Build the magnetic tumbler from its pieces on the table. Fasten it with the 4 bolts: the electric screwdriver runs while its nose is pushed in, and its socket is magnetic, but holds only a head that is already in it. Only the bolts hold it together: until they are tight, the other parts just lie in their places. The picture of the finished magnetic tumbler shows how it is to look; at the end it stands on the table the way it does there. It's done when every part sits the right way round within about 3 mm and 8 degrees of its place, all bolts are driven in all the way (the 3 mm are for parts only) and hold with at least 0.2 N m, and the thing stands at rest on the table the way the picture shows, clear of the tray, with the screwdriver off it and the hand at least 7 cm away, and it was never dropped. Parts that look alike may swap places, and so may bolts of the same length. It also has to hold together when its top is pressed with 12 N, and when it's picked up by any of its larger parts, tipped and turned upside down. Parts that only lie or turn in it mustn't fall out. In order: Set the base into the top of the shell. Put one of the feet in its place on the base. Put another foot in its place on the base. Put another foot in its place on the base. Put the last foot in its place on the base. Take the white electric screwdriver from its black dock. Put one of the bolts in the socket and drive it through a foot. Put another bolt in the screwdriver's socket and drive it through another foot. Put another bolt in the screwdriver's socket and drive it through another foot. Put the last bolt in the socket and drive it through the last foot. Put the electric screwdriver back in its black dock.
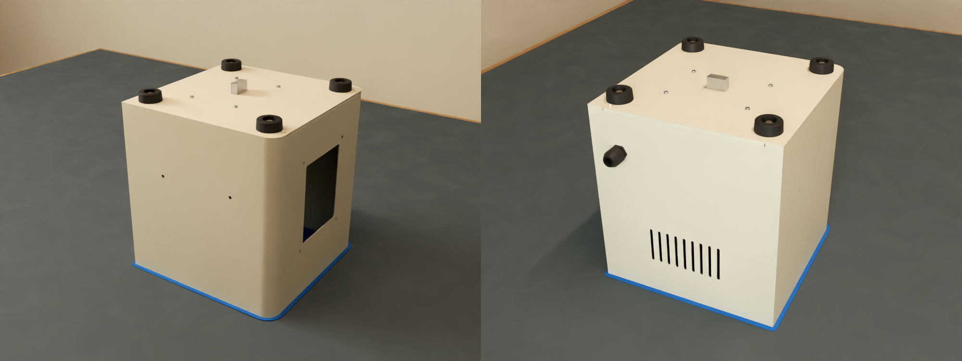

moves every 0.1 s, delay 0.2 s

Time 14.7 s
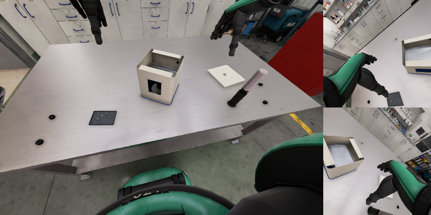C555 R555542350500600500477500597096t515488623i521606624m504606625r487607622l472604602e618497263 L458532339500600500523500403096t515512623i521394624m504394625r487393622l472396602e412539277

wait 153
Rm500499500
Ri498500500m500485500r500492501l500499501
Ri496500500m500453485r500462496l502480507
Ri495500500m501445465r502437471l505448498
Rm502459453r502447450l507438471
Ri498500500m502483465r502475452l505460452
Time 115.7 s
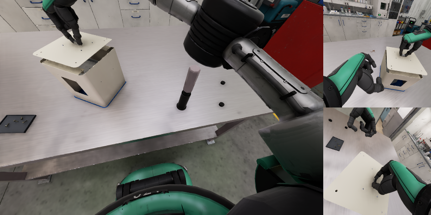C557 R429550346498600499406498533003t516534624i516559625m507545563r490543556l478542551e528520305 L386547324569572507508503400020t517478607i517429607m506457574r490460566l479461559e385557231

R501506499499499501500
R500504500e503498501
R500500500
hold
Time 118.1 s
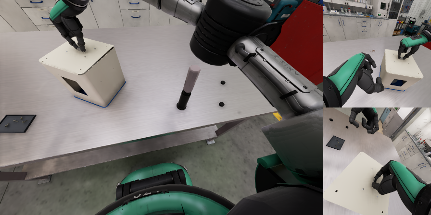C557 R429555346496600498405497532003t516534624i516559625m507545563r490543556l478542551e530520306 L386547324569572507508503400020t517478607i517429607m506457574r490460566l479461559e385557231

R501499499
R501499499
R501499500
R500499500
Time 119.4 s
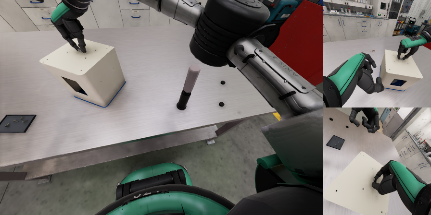C557 R429556346496600498405497532003t516534624i516559625m507545563r490543556l478542551e530520306 L386547324569572507508503400020t517478607i517429607m506457574r490460566l479461559e385557231

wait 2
R502499498
hold
R501500498
hold
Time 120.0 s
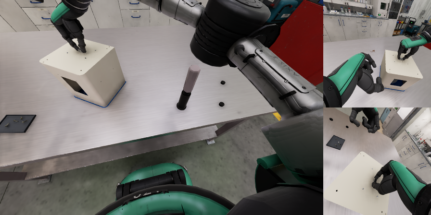C557 R429556346496600499406497533003t515534624i516560626m507545563r490543556l478542551e531520306 L386547324569572507508503400020t517478607i517429607m506457574r490460566l479461559e385557231

R500500500
R499500502
R499500502
hold
R500500500
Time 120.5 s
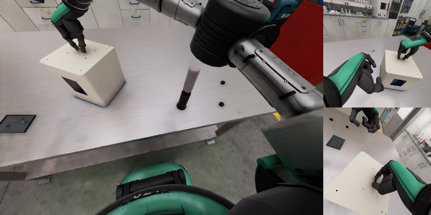C557 R429556347496600498405497532003t516534624i516559625m507545563r490543556l478542551e529521306 L386546324569572507508503400020t517478607i517429607m506457574r490460566l479461559e384557231

R501501499
hold
hold
hold
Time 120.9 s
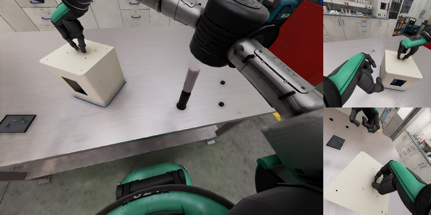C557 R429556346496600499405497532003t516534624i516560625m507545563r490543556l478542551e530521306 L386546324569572507508503400020t517478607i517429607m506457574r490460566l479461559e385557231

hold
hold
hold
Ri509460475
hold
hold
Ri509460476
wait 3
Ri509460475
Rt504537481i508461477
R501502500t502519493i504480492
Rt501500500i499500500
Rt500499500i499501500
R500502499t500498500i499501500
Rt500498500i500501500
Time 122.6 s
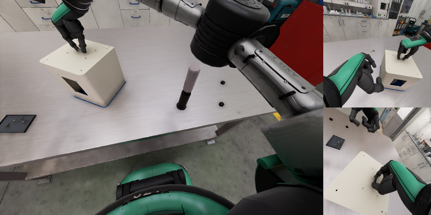C557 R429556346496600499405497532006t516533624i515562626m507545563r490543556l478542551e530521306 L386546324569572507508503400020t517478607i517429607m506457574r490460566l479461559e384557231

Rt500497500i500502500
Rt499490500i499509499m500501503r500499502l500499501
Rt499485500i499514499m500500505r500498506l500498505
Rt499484501i499514499m499499508r500498504l500499504
Rt499487501i500504500m499498507r500497504l500499503
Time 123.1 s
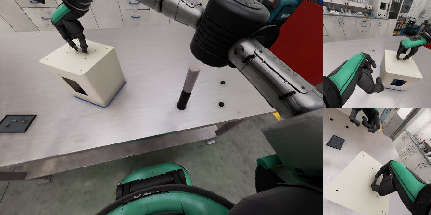C557 R429556346496600499405497532020t515524623i515573625m507545567r490542560l478540554e530521306 L386546324569572507508503400020t517478607i517429607m506457574r490460566l479461559e385557231

Rt499490501i500498501m500499505r500498504l501498503
Rm500500503
Rt500495500i500498500l501499502
Rt500497500r500501502l500500501
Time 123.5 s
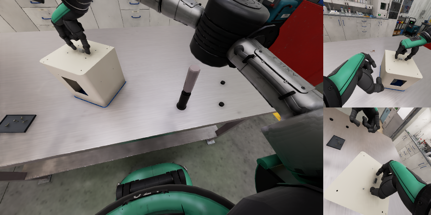C557 R429556346496600498405497532027t515516624i515574626m506543573r490539564l479538558e530521306 L386546324569572507508503400020t517478607i517429607m506457574r490460566l479461559e385557231

Rm500500501l500501501
Rt500499501
Rl500501501
Rt500500501
Rt500501500
Rt500501500
Rt500501500
Rt500502500
hold
Rt500503500
hold
Rt500504500
hold
Rt500505500
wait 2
